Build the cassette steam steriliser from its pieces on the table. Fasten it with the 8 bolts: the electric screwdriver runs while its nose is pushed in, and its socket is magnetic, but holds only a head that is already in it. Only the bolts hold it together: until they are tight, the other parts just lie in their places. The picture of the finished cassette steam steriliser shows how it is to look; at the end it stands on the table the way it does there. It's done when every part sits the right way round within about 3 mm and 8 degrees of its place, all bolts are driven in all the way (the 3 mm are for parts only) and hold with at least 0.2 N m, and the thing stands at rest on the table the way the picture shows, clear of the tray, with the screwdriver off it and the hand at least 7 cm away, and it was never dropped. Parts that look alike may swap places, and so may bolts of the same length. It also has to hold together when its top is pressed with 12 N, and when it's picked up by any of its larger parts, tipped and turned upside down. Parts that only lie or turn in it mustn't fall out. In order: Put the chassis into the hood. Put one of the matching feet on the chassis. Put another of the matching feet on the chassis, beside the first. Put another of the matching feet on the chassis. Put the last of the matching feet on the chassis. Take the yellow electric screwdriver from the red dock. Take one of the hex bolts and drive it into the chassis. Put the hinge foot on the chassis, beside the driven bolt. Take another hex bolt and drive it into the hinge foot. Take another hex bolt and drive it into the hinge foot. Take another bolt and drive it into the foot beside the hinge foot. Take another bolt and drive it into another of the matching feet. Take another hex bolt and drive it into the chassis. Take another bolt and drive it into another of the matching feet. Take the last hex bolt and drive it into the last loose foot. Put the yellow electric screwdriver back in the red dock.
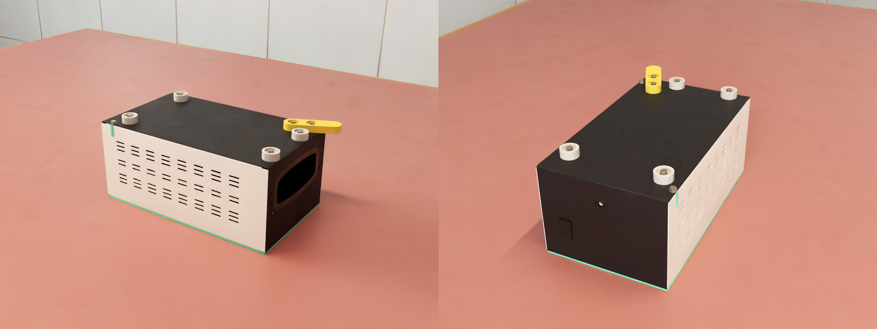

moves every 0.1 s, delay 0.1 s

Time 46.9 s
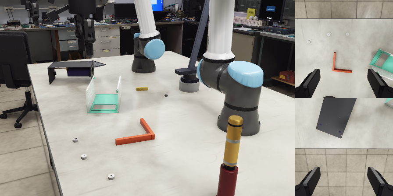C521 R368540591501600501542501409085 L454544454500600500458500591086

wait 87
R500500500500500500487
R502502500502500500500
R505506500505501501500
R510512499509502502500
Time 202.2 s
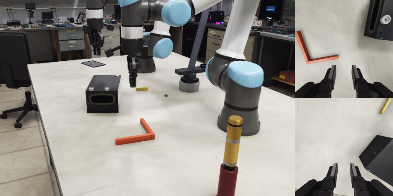C521 R437570588501600499557499418025 L487579495499600500484500599031

R465487538502515500500 L524515545501482500500
R467488535501514500500 L524515545501482500500
R471489530501513500500 L525516546501482500500
R478492524501510500500 L525516547501482500500
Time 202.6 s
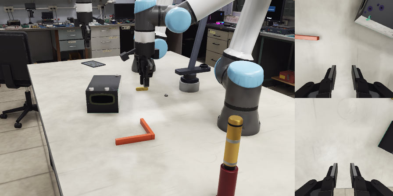C521 R422565604501600500537499407025 L498586515500600499458501591031

R485495516501507501500 L525516546501482500500
R491497509501504501500 L525516545502482500500
R496498504 L525517546502481500500
L524517545501482500500
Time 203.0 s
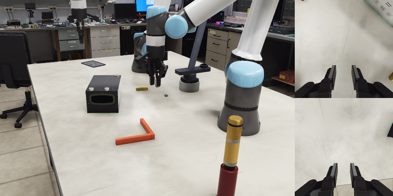C521 R415562612501600500526500403025 L509593535500600499435501576031

L522517542501483500500
L519516537502486500500
L515518530502489500500
L510518521501492500500
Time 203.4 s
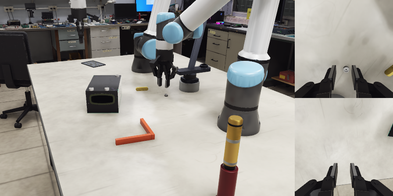C521 R415562612501600501526501403025 L519600553500600499418500557031

L505517512501495500500
L502514506
L500510502
L499505501501500500500
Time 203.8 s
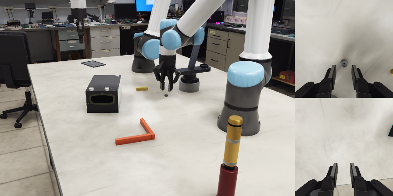C521 R415562612501600501526501403025 L522608559500600499413500550031

L500503500
hold
hold
hold
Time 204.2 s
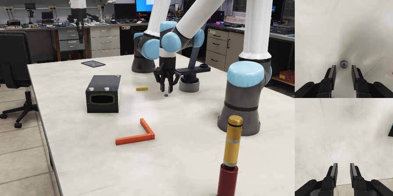C521 R415562612501600501526501403025 L522609559500600500413500550031

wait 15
L500501500
L500503499
L500506499
L499508500
L499507500
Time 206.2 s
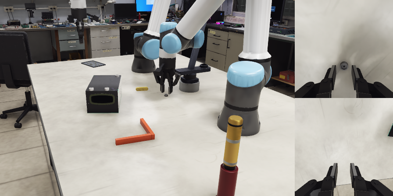C521 R415562612501600501526501403025 L522610559500600500413500550031

L500505500
hold
hold
hold
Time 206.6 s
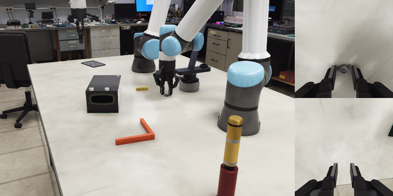C521 R415562612501600501526501403025 L522613559500600500413500550031

L500500500500500500469
hold
hold
hold
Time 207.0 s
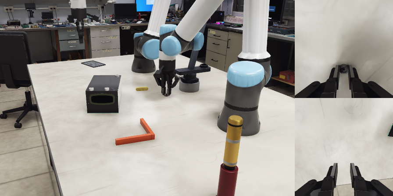C521 R415562612501600501526501403025 L522612559500600500413500550017

hold
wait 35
L500499500
L500496500
L499492500
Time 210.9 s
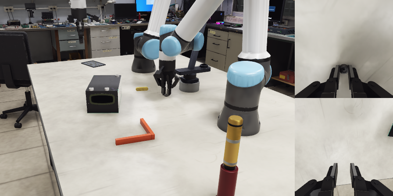C521 R415562612501600501526501403025 L522613559500600500413500550017

L496486500500502500500
L491479500500505500500
L485473500500509500500
L477470500500513499500
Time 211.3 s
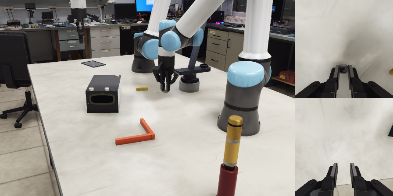C521 R415562612501600501526501403025 L521608559499600500415499552017

L468467499500517499500
L462468498499521500500
L458469498499524500500
L456472498499525500500
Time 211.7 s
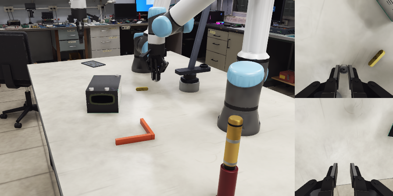C521 R415562612501600501526501403025 L507593559500600501431499573017

L454475499500525500500
L453480498500526500500
L454484498500526501500
L454487499500527501500
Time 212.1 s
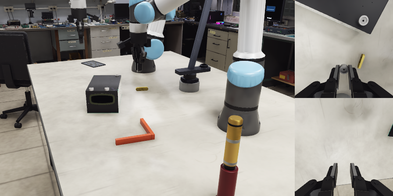C521 R415562612500600501526501403025 L490583558500600500459500591017

L453490499500527501500
L453494499500527500500
L452498499500527500500
L453502499500526501500
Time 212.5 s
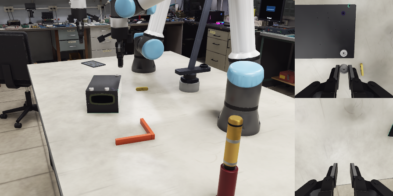C521 R415562612500600501526501403025 L467577557500600500504500600017

L457507498500524501500
L462511498501521501500
L471514499501516501500
L479515500500512501500
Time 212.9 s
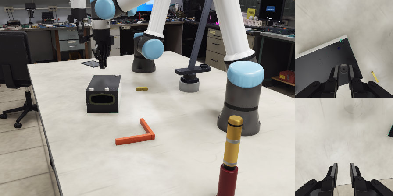C521 R415562612500600501526501403025 L448580557501600500539499592017

L488514500500507501500
L495511500
L499508501
L501505501
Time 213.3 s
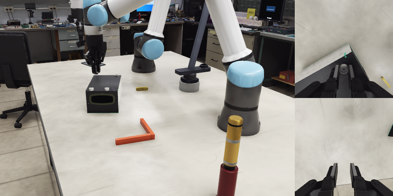C521 R415562612501600501526501403025 L442585556500600501550499587017

L500502500
hold
L500500500
hold
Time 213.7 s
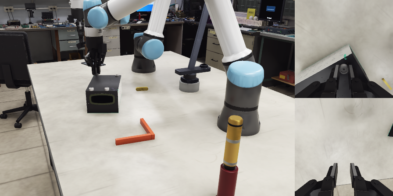C521 R415562612501600501526501403025 L442587557500600501549500587017

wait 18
L500501500
L500503500
L500504500
L500504500
hold
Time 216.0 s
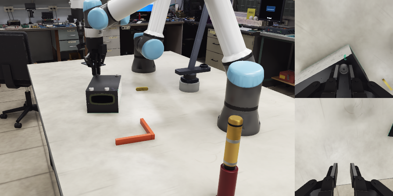C521 R415562612501600501526501403025 L442588557500600501549500587017

L500502500
hold
hold
hold
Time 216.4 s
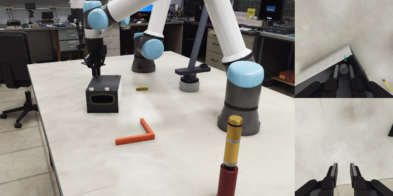C521 R415562612501600501526501403025 L442589557500600501549500587017

hold
L500500500500500500514
L500500500500500500508
hold
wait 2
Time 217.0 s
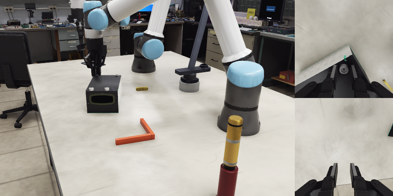C521 R415562612501600501526501403025 L442589557500600501549500587025

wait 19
R501501500500500500506 L500499500
R505503498 L500496500
R512505495 L501492499
R521508491500501500500 L503488496
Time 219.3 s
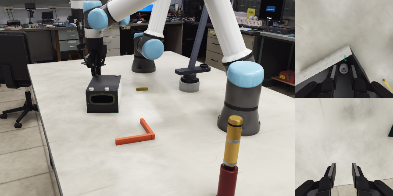C521 R415562612501600501526501403032 L442588557500600501549500587025

R529512487 L507483492
R536516484500501500500 L513480486
R543519483500502500500 L519478478
R547520481 L525480469
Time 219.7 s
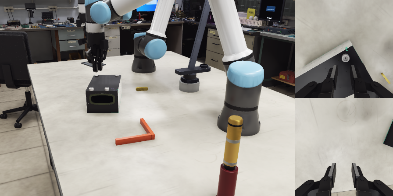C521 R425567608501600501525501403031 L444582554499600501549500587025

R549519480499502500500 L530481463
R547519480 L532484461
R547519481500502499500 L533485460
R546519481500502499500 L533486459
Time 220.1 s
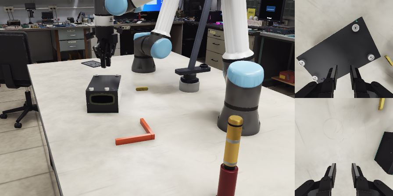C521 R448576598500600501522501402031 L457573538499600501549500587025

R547519480 L534486458
R546520481499501500500 L534488459
R546519481499502499500 L534489459
R547519481499502499500 L534490458
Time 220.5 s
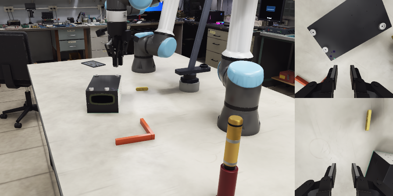C521 R468585590499600502519502402031 L472567520499600501549499587025

R545519482 L535492458
R538517485499501499500 L535493458
R530513487499501499500 L535494458
R520508491499501499500 L534495459
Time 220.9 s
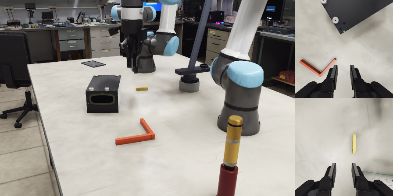C521 R487593583499600502517502401031 L487564502499600501549499587025

R513505494 L534496458
L534497458
L532498460
L528499465
